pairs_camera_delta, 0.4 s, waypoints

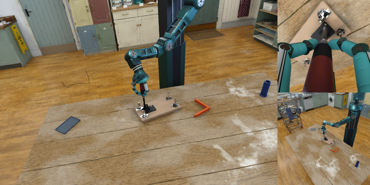R 26 3 1194, 14 83 54, -56 -39 73, 23, tips 0 -21 152, 16 9 151, -18 10 151. Base. Camera 870, -11 -82 -56

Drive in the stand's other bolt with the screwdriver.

position x=+0 y=+4 z=+1 grip=-15 thumb thumb_x=+0 thumb_y=+21 thumb_z=-11 index index_x=-25 index_y=-14 index_z=-17 middle middle_x=+26 middle_y=-17 middle_z=-18 | base forward=+0 left=+0 turn_left=+0.0
